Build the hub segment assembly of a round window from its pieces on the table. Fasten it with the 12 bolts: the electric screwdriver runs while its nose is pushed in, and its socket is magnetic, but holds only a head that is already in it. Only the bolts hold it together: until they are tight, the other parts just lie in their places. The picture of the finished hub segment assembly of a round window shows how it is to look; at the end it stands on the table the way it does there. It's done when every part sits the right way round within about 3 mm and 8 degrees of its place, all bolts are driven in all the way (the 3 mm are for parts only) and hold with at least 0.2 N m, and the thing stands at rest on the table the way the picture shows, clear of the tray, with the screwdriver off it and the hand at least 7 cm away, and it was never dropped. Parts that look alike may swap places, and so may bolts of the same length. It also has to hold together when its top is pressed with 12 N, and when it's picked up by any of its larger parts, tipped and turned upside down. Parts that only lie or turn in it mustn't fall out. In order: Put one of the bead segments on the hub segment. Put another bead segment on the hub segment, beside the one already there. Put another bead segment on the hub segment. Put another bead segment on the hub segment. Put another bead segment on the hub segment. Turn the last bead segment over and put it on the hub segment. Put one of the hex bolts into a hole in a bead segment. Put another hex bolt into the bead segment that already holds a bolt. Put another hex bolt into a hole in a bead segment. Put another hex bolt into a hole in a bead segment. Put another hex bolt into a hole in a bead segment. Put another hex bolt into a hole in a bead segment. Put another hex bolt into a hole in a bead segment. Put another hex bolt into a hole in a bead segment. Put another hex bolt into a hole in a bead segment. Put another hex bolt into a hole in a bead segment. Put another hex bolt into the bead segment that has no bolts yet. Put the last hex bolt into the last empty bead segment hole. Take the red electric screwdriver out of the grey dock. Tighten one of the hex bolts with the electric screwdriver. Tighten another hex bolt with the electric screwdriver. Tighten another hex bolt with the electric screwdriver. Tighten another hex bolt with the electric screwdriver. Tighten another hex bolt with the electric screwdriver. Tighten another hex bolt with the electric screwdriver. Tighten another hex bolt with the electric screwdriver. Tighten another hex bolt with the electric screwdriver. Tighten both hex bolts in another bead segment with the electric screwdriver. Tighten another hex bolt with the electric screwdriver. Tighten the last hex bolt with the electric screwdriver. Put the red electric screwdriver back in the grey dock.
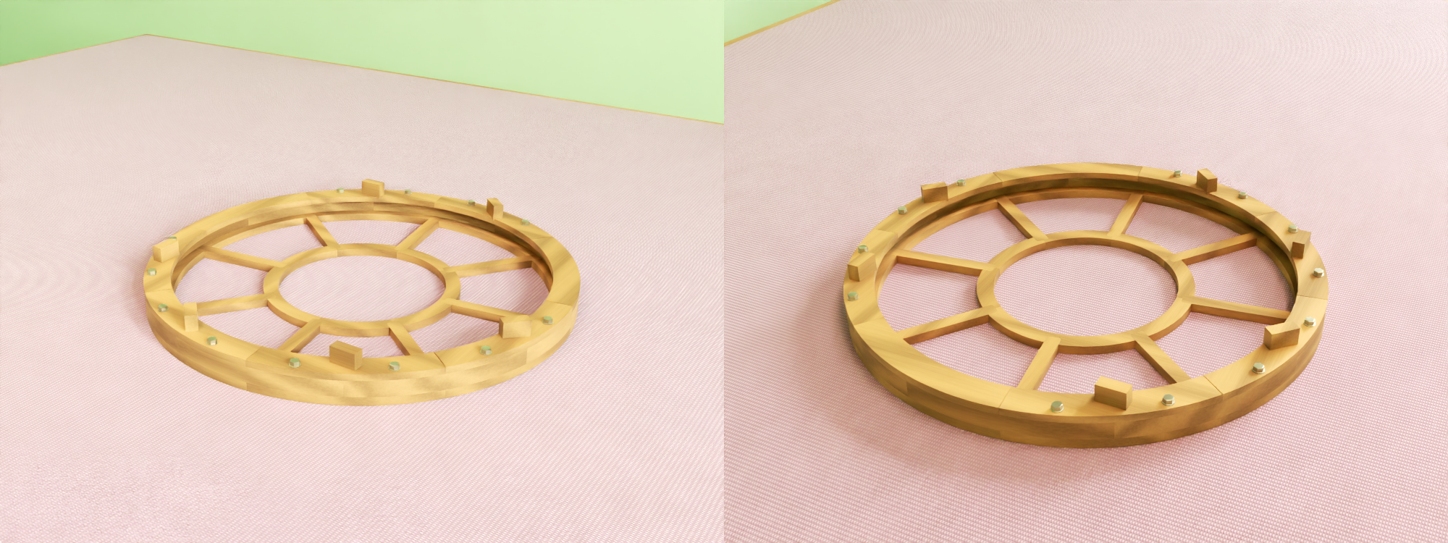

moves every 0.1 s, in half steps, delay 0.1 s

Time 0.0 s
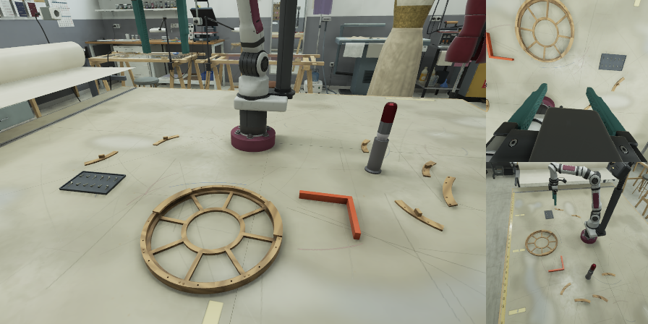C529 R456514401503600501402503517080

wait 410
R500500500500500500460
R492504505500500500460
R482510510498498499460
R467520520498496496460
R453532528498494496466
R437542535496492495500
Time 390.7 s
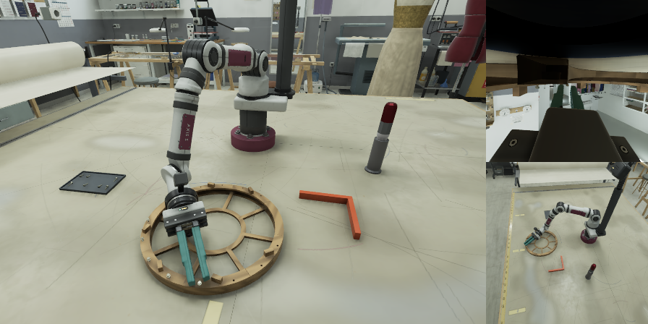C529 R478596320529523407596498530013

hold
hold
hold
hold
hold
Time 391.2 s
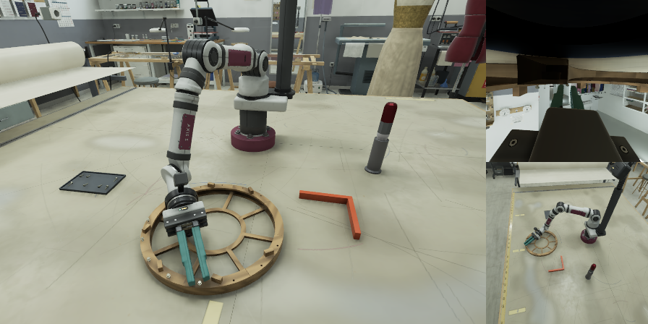C529 R478596320529523407596498530013

hold
hold
hold
hold
hold
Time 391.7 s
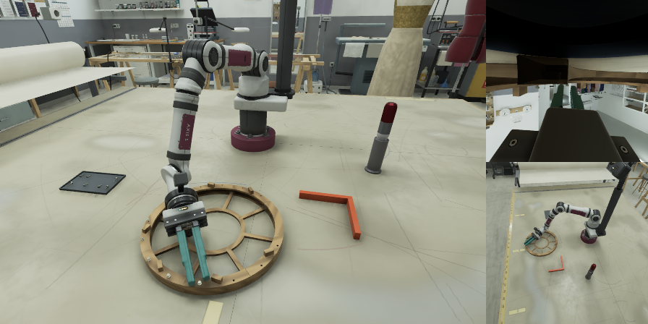C529 R478596320529523407596498530013

hold
hold
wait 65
R498492499
R496484502501500503500
R486476508502498513500
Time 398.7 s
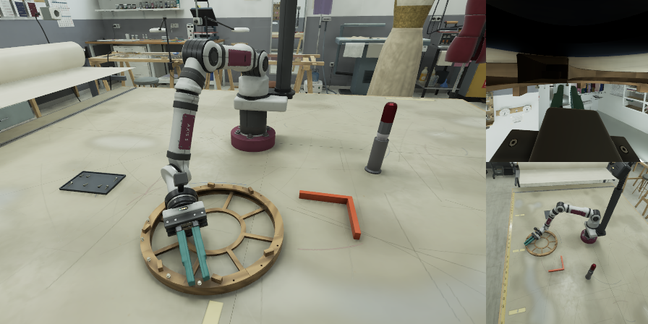C529 R478595320529523407596498530013

R474472517506496522497
R454472526511494537507
R437476535514490550500
R423482543518484560500
R417486546520480563500
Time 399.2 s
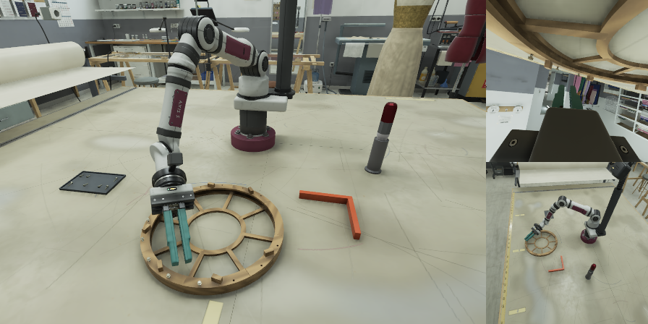C529 R468588325526536410592519534010

R414490551522474564500
R411492556525470564500
R408492557526466562500
R404492559525464559500
R403494565526460555500
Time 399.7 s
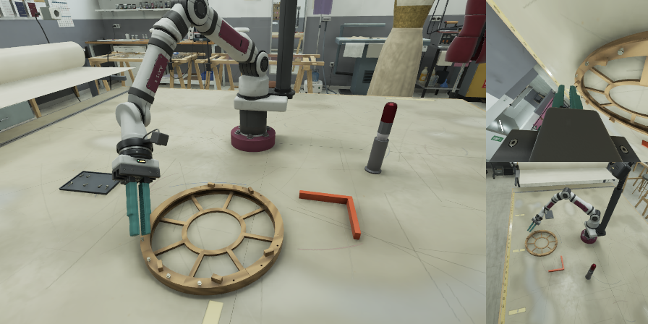C529 R444584340517566427555555562010

R400498571527456553500
R400500578529452550500
R402502582526450546500
R407506582525448543500
R407508582525446540500
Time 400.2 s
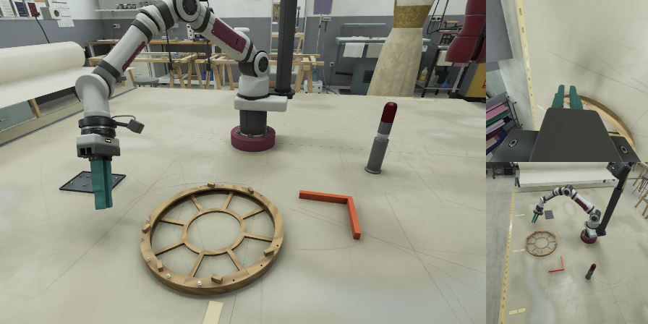C529 R422582356510584446505554584010

R410510581525444536500
R410510581524442533500
R414512581524442530500
R417514581524440530500
R421520586523440528500
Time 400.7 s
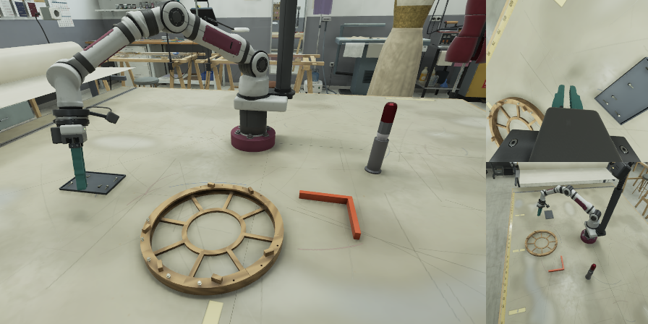C529 R399584375504594467449530581010

R422524588522438525500
R423524587523440521500
R425522583524442519500
R435520573520450517500
R450518561516460512500
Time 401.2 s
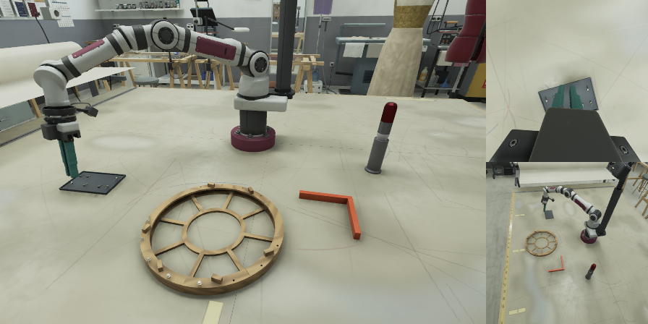C529 R381589396497599486411504546010

R469516540510474506500
R484514523507486504500
hold
hold
R498500499
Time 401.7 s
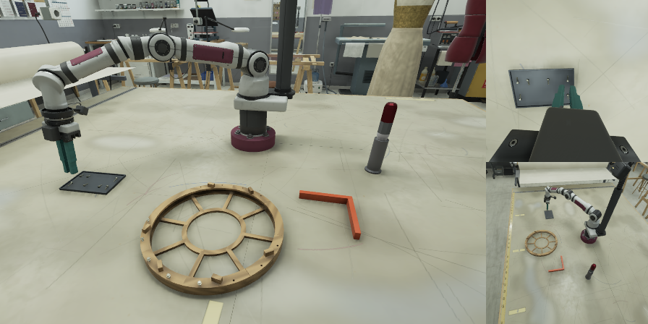C529 R374593406494600493403495526010

hold
hold
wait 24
R500502500
R501506498
R499514497500504500500
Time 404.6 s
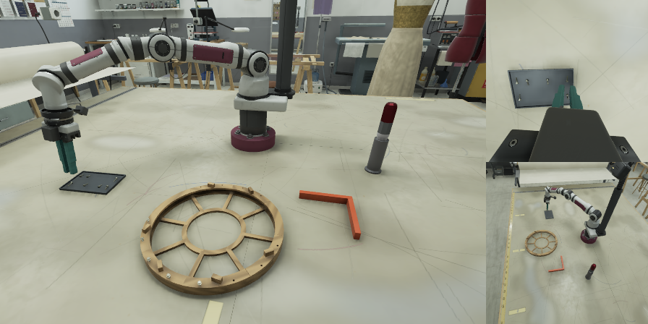C529 R374593406493600494404495526010

R498522496500506500500
R496528495500508500500
R496530495500510500500
R498528496500510500500
R499520497
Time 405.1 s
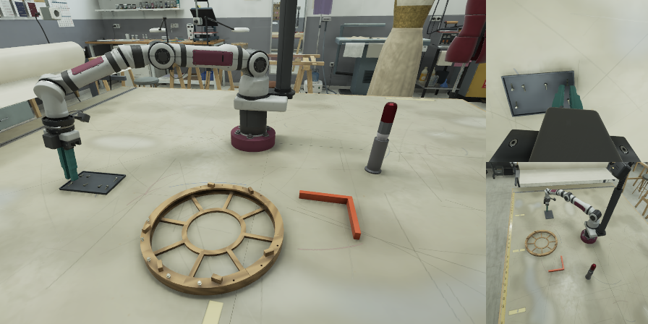C529 R373598405493600494405496531010

R499510497499502502500
R503508499
hold
hold
R503506499499500497490
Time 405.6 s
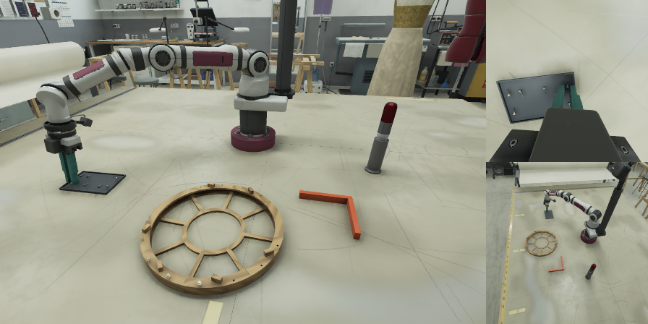C529 R373601404492600494406494534011

hold
hold
hold
hold
hold
hold
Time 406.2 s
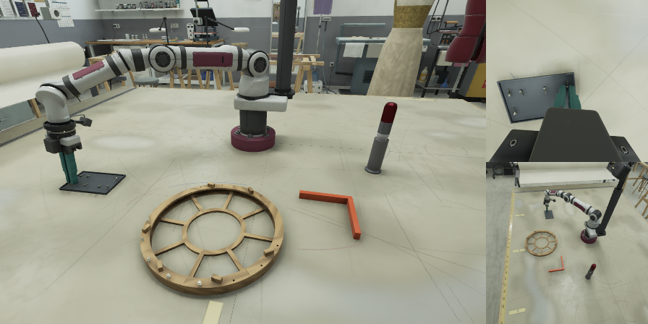C529 R373601404493600494406495534006

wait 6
R502502501
R501494503
R502476501
R505456496501496503500
R518448485502488504500
R534450474503478507500
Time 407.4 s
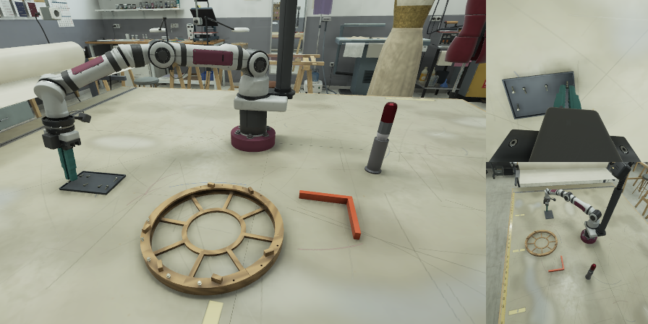C529 R373596404492600494406495533006

R554460460504466509500
R572468450503454514500
R583476447505446515500
R587482447507442516500
R588486446509440517500
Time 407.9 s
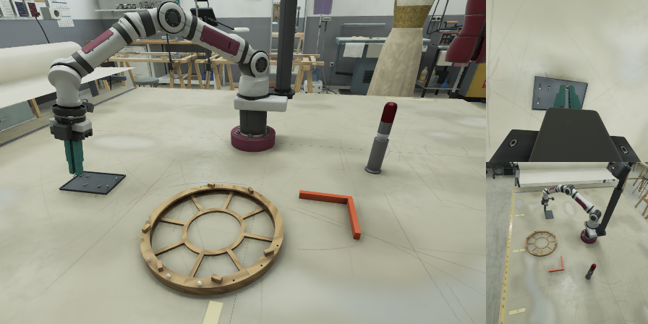C529 R388587394483598493401484501006

R589488441508438519500
R590488435508438519500
R590488431508438519500
R590488431508438519500
R589492432508438521500
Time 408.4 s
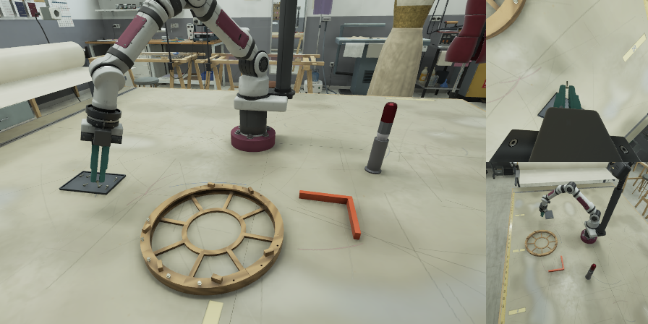C529 R412583378471595488419469449006

R591496433508438521500
R592498432507438523500
R594500433507438523500
R596500434507438523500
R593500434507440523500
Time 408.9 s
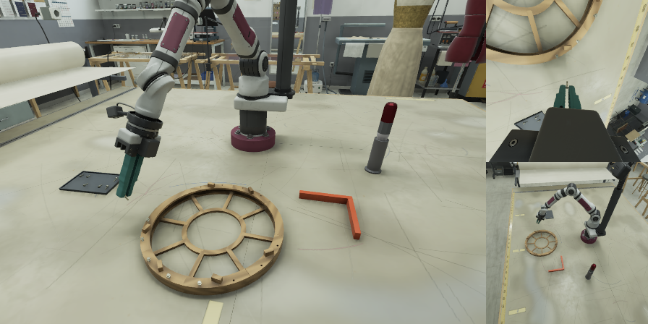C529 R438582360461589475471463412006

R588502434506440525500
R588506431505440526500
R588508431504442528500
R589510429504444528500
R589514429506446529500
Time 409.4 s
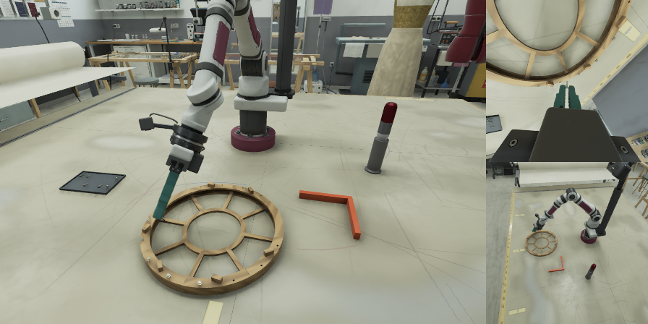C529 R459584346458582461522467408006

R589514429503446530500
R592514427502446532500
R589512432501450529500
R581512439501456529500
R565514450500464523500
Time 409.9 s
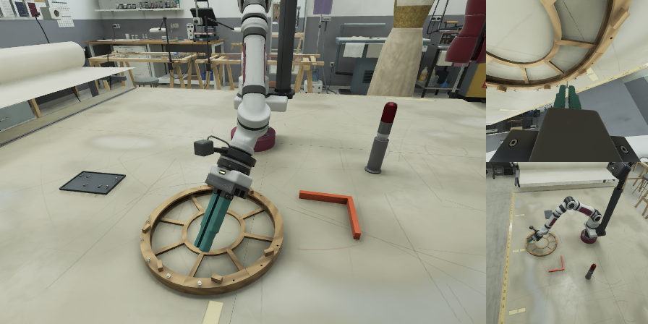C529 R484588328460572444571486431006

R549520461499474518500
R529518475498484511500
R513514487500492504500
hold
R499504497
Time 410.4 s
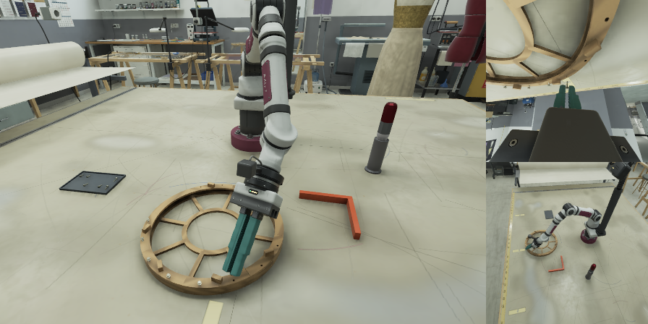C529 R493592321462568437583495444006

hold
hold
hold
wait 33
R499506502501500503500
R499510502502498504500
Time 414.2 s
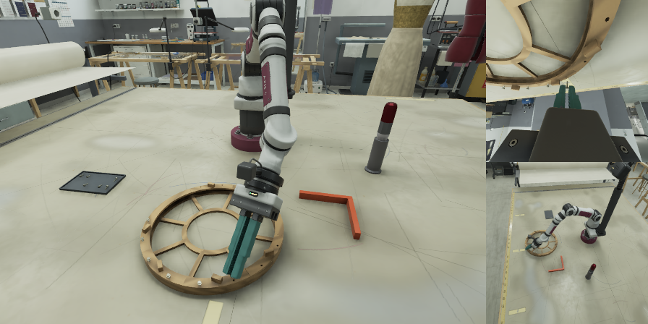C529 R492592321462568437583495444006

R500512500
R500510500
R500508500
R500506500
R499504497496500502500
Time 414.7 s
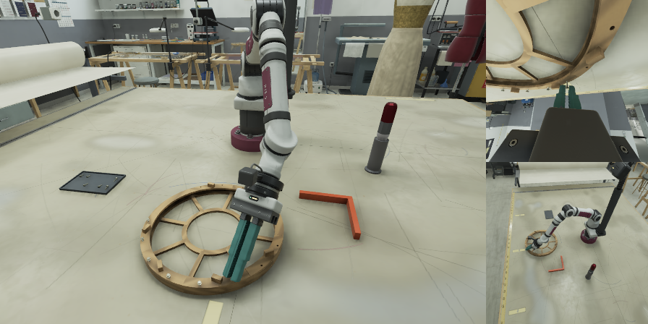C529 R492595321461568438583497444006

R499502497492500505500
R498502499485500510500
R501502503477500514500
R503502502471500518500
R505502503471500518500
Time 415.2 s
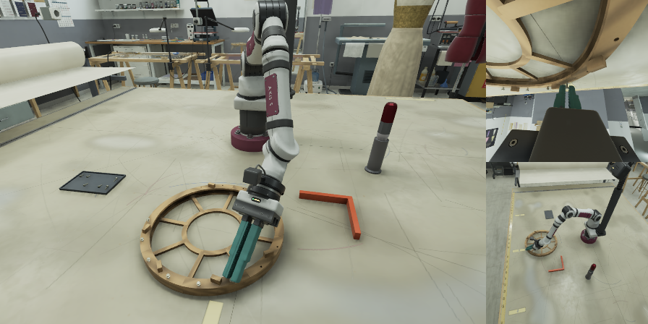C529 R492595321457559431583497445006

R502502504474500517500
R502504504476500513500
R502502504482500510500
R501502503489500507500
hold
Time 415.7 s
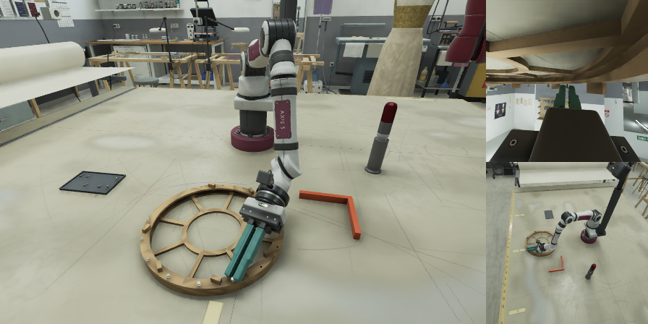C529 R493596322450536421584496445006

R500500500497500501500
hold
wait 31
R500500500500500500514
R500500500500500500508
hold
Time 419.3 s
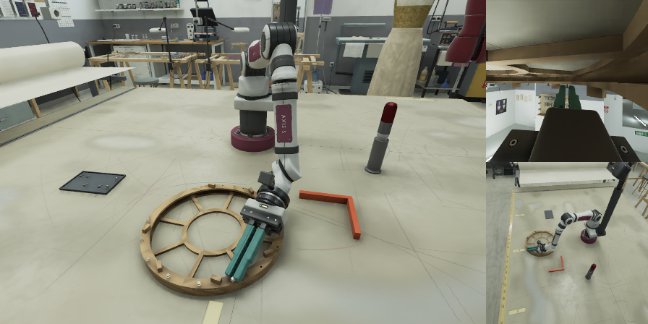C529 R493596322450533420584495446006

hold
hold
hold
hold
hold
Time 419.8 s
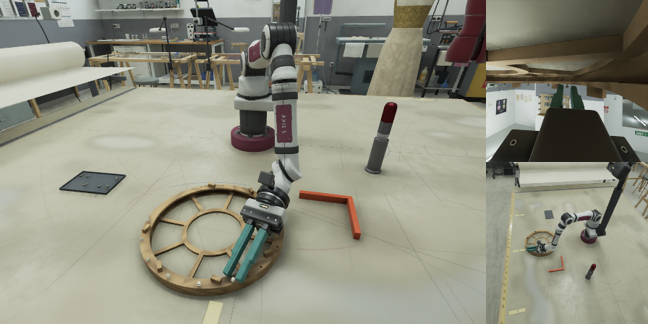C529 R493596322450533420584495446014

hold
hold
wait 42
R499492502
R497484501499500497500
R489476503498506492500
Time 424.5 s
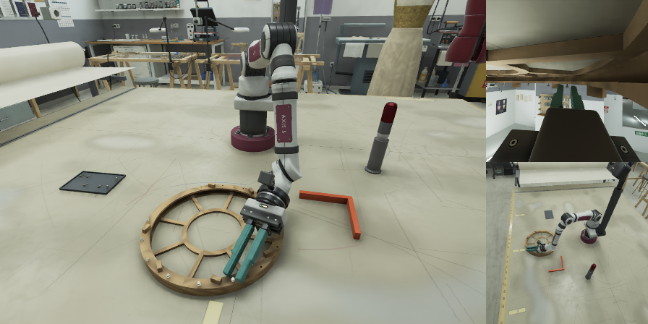C529 R493596322450533420584495446014

R479472504494512483500
R463474508491522469500
R447478510486530457500
R435482515483536450500
R429486518481542447500
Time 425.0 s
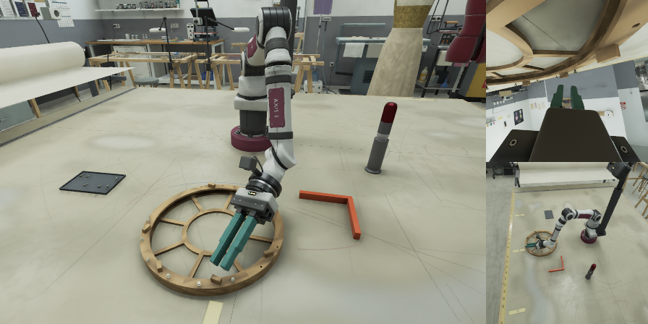C529 R486590323447539425573475436014

R430488519481544447500
R433490518478546447500
R434492521477548449500
R433492523479550450500
R432492525478550452500
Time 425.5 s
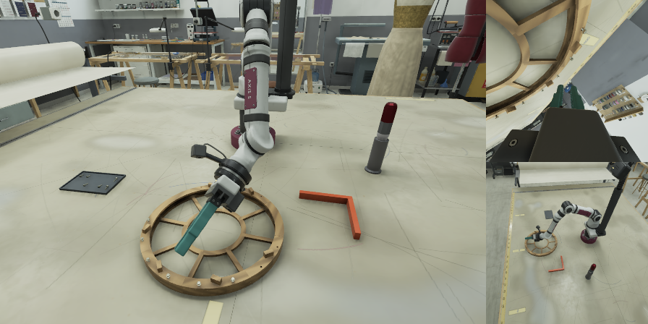C529 R467586328441554439517435426014

R434496526477550453500
R434498528476552455500
R435500531476554458500
R439498531475556460500
R444496532475556460500
